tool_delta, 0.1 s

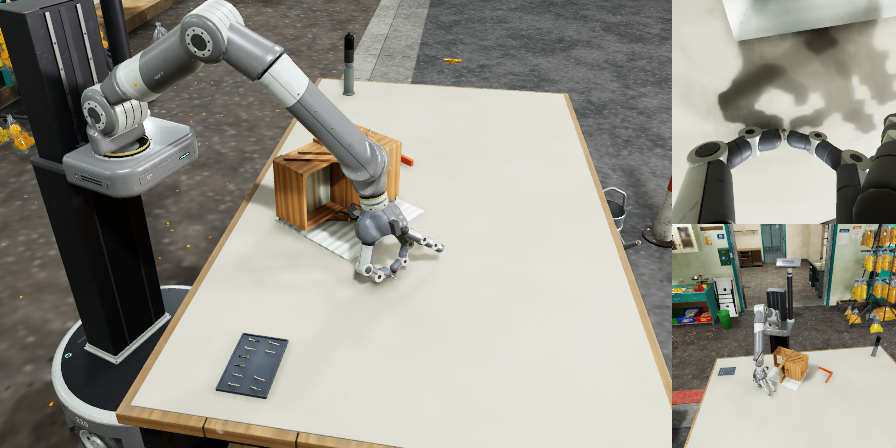R 122 845 1081, 23 97 -10, 80 -13 59, 5, tips 0 -15 158, 30 125 157, 0 13 160, -30 125 156. Base. Camera 855, 0 55 84, 100 0 0

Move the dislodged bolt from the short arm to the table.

R501500503500500500499t500500501i500500500m500500500r500500500 B500500500
